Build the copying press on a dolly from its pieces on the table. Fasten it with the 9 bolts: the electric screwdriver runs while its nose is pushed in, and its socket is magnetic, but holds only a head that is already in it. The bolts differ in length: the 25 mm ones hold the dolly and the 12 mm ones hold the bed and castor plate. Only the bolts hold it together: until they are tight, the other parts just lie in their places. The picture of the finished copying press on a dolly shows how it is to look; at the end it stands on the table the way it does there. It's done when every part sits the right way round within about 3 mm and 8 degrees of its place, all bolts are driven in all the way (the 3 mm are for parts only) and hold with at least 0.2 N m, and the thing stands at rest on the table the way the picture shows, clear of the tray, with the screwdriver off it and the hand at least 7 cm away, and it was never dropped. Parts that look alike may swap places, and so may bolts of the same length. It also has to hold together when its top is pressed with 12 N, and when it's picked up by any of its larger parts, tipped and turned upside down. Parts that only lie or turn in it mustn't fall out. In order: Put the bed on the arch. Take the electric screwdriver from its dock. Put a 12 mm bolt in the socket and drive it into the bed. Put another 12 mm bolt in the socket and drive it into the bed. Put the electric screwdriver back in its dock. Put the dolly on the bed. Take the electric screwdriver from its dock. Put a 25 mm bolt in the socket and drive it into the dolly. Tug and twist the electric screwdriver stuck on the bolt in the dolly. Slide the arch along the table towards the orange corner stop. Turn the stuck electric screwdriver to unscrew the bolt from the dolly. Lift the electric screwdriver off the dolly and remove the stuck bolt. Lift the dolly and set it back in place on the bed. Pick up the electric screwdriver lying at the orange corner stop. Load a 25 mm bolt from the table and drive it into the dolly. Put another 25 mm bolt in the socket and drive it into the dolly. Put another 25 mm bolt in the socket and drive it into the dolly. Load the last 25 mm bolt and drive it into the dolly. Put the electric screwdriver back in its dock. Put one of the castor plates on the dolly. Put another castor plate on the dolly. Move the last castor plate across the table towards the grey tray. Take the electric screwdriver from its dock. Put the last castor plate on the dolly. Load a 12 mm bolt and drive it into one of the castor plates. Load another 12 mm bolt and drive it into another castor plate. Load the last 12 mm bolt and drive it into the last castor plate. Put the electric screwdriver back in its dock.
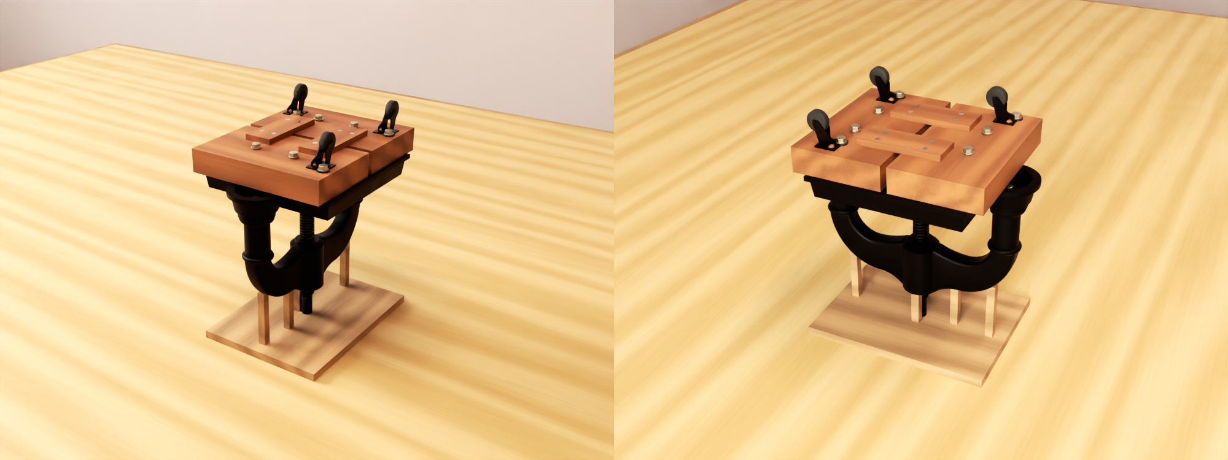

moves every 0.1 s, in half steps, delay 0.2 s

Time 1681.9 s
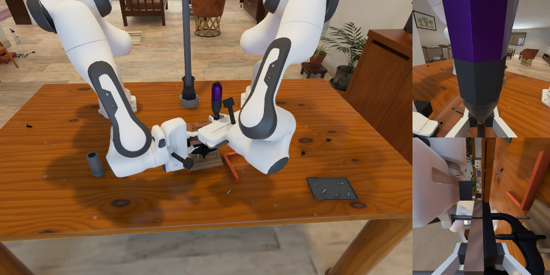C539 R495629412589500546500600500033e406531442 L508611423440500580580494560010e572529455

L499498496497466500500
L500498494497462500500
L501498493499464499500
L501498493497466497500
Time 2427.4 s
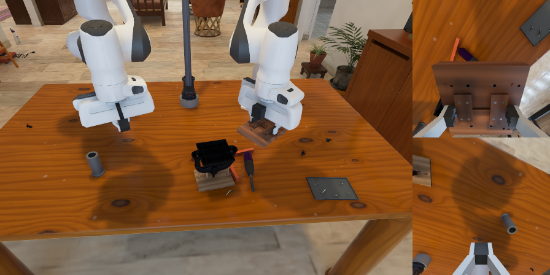C539 R439606395500600501410500456000e399499492 L549608402500600500569500428064e565499504

L595494507500468500500
L583496507500472500500
L567496507500478497500
L547498504500484497500
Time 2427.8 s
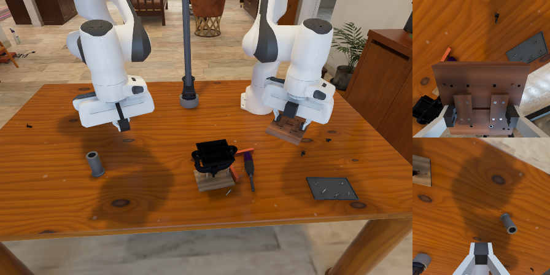C539 R439606395500600501410500456000e399499492 L572606404499600500586500449064e567498508

L531498503500490500500
L516498501
L506498500500498500500
hold
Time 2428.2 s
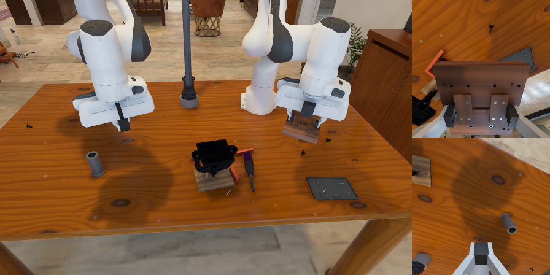C539 R439606395500600501410500456000e399499492 L579606405500600500590500456064e567498509

L500500500
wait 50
R503500500500498500500
R508500500500496500500
R517500500500492500540
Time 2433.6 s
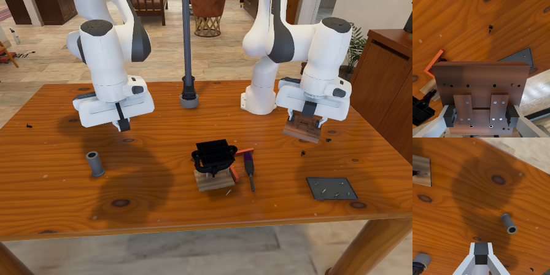C539 R439606395500600501410500456000e399499492 L579606405500600500590500456064e568498509

R525500500499486501540
R537502500499480501540
R550504501500474500540
R559506502501470499531
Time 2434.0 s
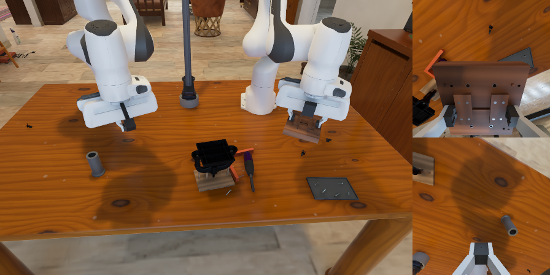C539 R443606395499600500413500451005e400499491 L579606405500600500590500456064e568498509

R564506504500468500500
R562506502500466500500
R565506502499466499500
R565506502499468499500
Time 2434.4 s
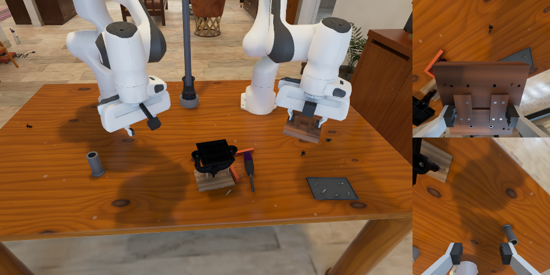C539 R455607396499600500426500433050e402501487 L579606405500600500590500456064e568498509

R566506504500466500500
R565508505500466500500
R562508502499468499500
R564508501499468499500
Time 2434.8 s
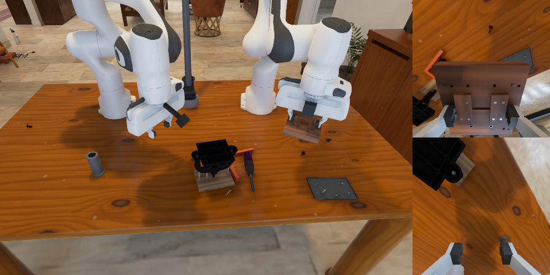C539 R469608396499600500446500416050e406503481 L579606405500600500590500456064e568498509

R564512501500466500500
R564514501500466500500
R565516502499468499500
R562516502499468499500
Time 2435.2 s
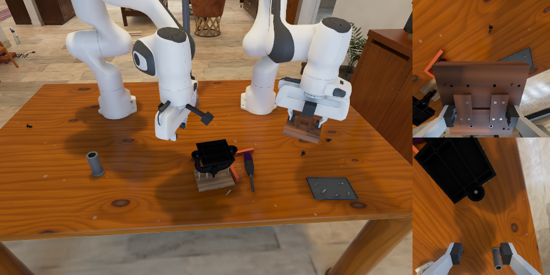C539 R484611397499600500472500404050e411508473 L579606405500600500590500456064e568498509

R562518502500466500500
R561520504501466499500
R558526504499468499500
R550532501499472499500
